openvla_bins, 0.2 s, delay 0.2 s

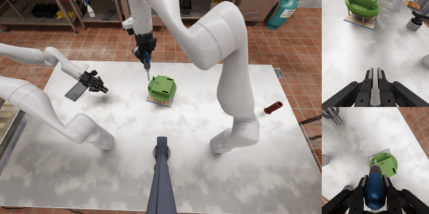R -72 -243 648, -1 45 89, 66 -66 34, 34. L -372 -115 866, 72 51 47, -12 76 -63, 10. Camera 805, 0 -44 -90

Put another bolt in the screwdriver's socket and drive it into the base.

157 117 133 128 124 119 0 92 126 128 125 90 125 30
